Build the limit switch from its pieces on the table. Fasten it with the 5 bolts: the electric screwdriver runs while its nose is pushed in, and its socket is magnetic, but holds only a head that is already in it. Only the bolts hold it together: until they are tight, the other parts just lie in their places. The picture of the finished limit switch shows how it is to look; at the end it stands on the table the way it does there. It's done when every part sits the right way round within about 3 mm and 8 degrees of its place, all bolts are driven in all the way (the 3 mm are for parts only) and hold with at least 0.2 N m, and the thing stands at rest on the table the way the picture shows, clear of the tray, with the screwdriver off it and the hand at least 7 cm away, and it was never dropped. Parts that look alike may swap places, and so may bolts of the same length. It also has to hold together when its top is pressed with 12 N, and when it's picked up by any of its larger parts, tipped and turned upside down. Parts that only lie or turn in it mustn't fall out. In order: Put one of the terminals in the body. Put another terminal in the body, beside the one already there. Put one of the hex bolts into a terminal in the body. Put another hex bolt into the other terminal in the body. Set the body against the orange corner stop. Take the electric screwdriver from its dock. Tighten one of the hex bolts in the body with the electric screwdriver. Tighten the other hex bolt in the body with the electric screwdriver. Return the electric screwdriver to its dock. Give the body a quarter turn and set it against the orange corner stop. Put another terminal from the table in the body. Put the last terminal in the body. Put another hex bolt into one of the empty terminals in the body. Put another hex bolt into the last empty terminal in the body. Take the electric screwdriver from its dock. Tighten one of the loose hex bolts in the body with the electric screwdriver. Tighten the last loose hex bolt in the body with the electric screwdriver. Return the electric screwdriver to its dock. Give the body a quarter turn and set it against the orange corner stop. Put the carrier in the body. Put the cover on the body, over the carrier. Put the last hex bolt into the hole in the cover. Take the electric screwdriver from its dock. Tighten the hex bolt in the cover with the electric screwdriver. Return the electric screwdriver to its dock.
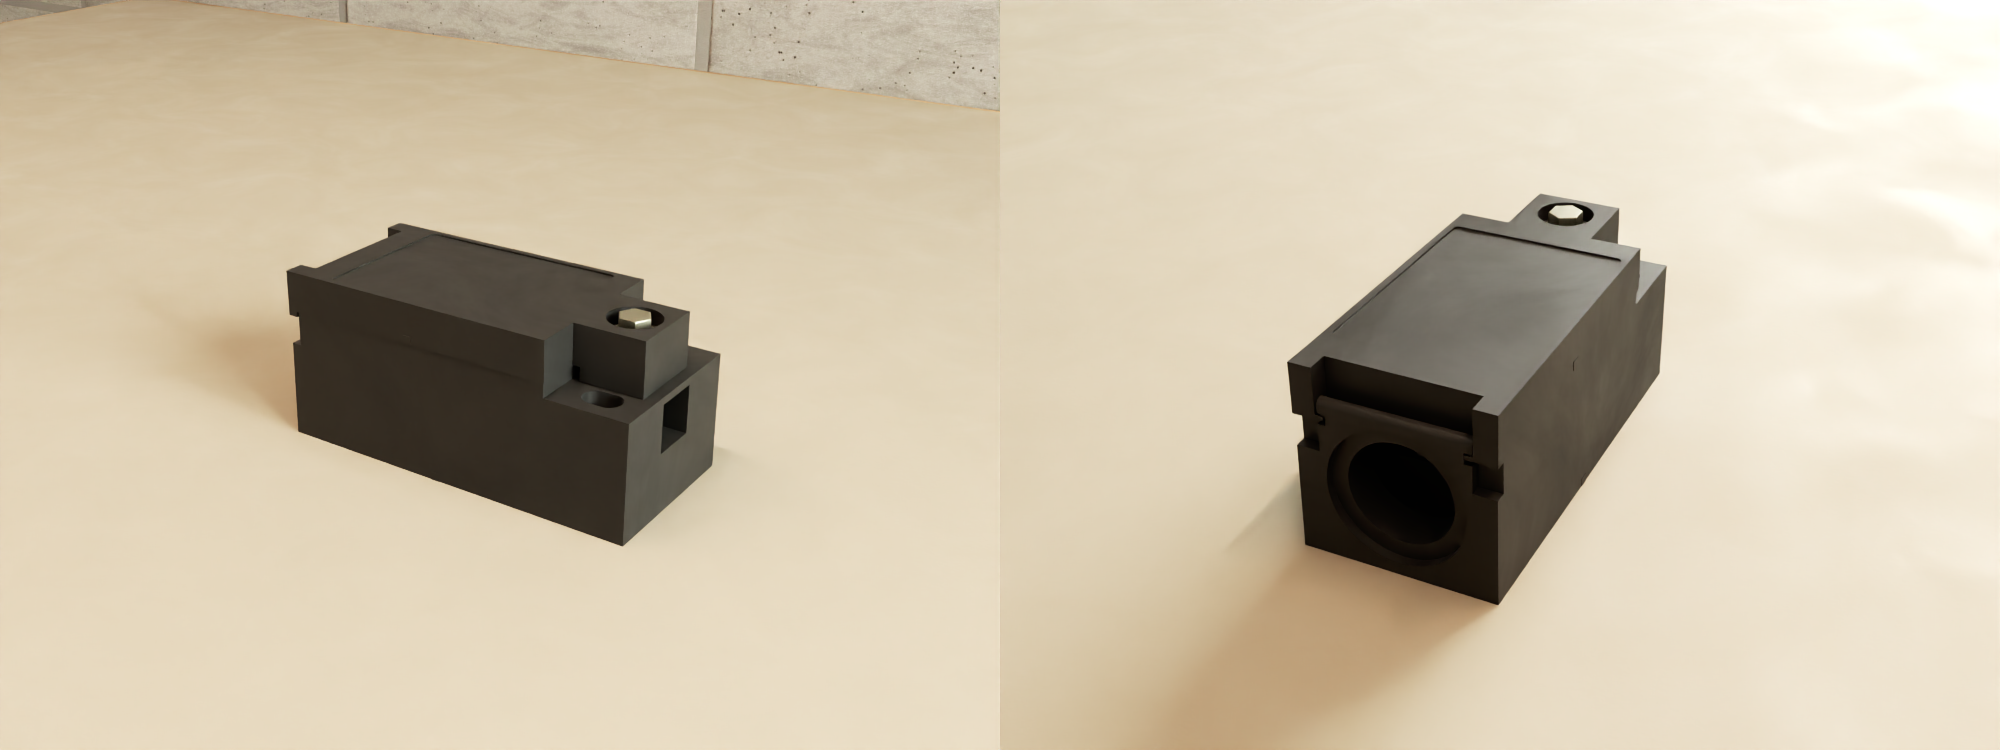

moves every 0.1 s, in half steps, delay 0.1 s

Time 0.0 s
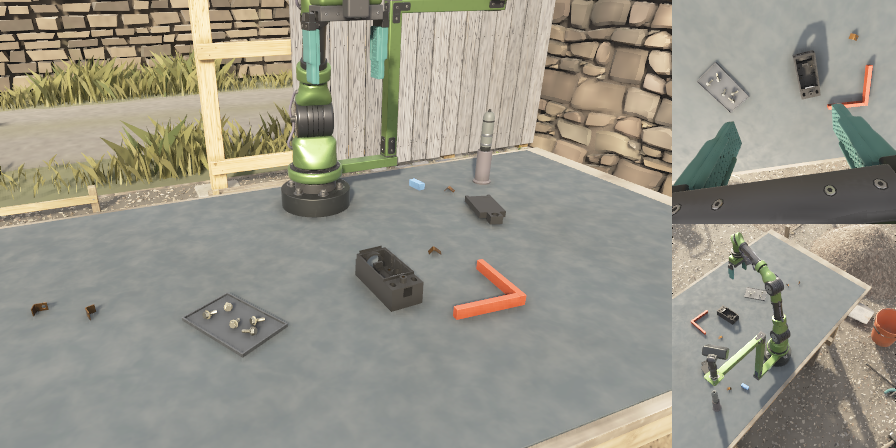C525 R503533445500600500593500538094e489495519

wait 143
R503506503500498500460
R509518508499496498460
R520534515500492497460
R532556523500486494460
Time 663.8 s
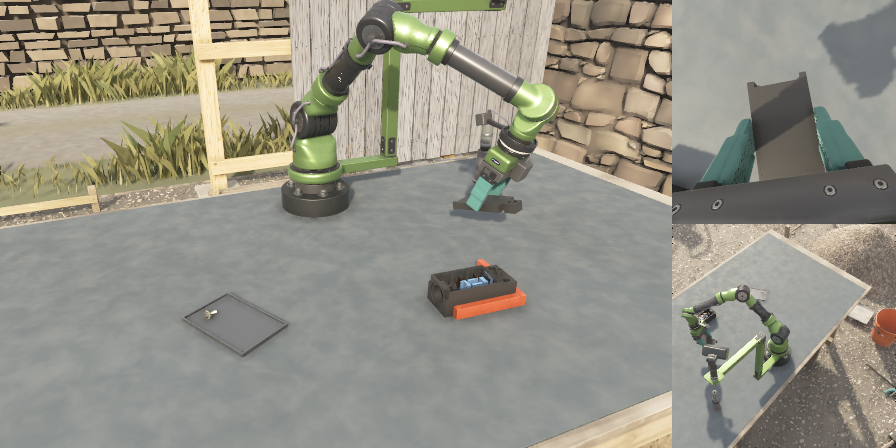C525 R572601487473592527567497574060e519518495

R463488403494436508500
R466492403496438511500
R466494403497440513500
R466496403500444516500
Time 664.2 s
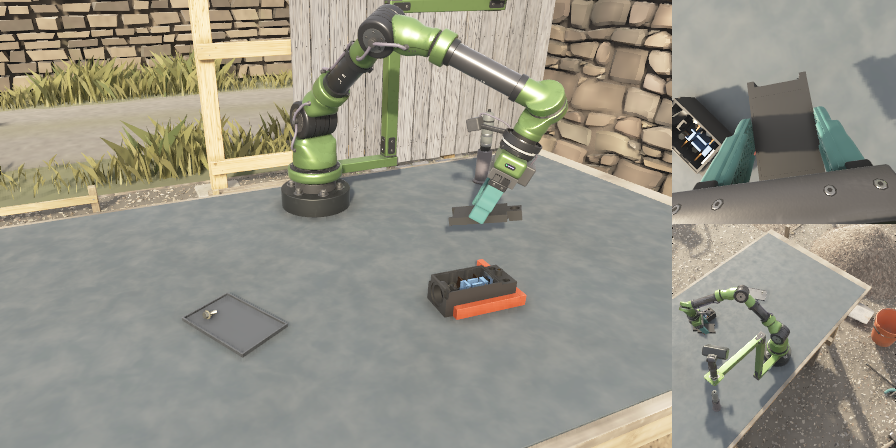C525 R564598465461592508527504596060e521520493

R465496402501448517500
R466500403501454517500e505526481
R468506409502460514500
R473518424502470512500
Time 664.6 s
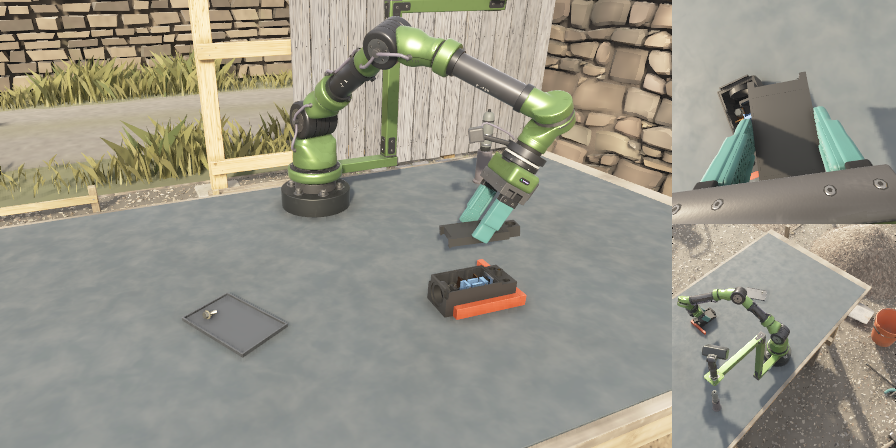C525 R556598444450586491488504599060e523525490

R481532443501478510500
R490536466501484507500
R496532485
R497522497
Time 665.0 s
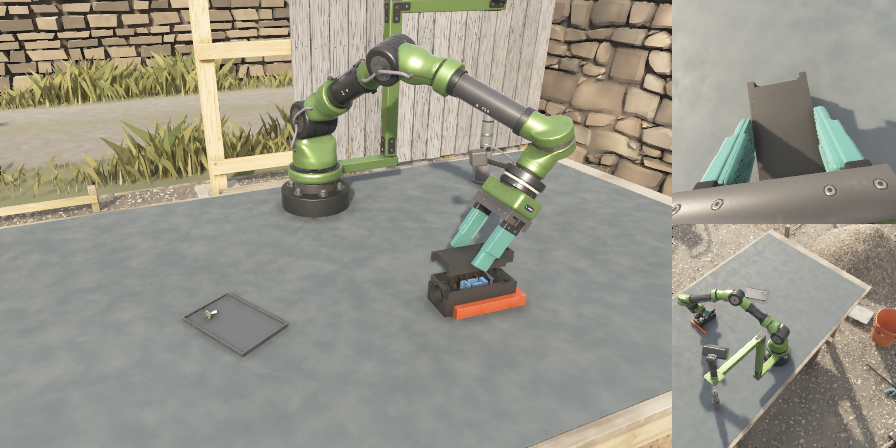C525 R552603432446582483470500596060e524532486

R498512501500500500500
hold
hold
hold
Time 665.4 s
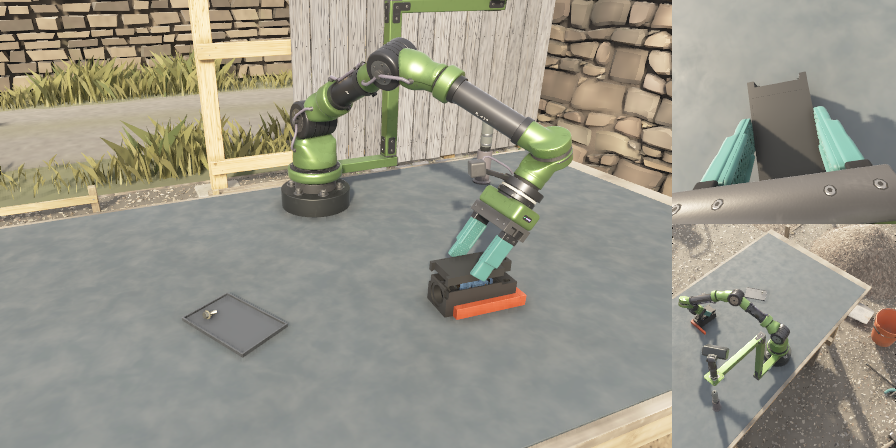C525 R552607431446582482469500595060e524533486

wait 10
R500504500
R500508500
R498510501
R500510503
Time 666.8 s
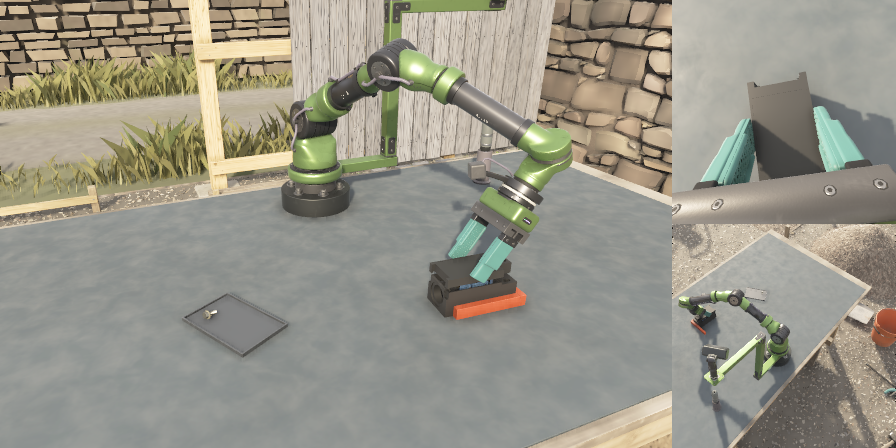C525 R552608431446582482469500595060e525533485

R501510502
R502508499
R502506499
hold
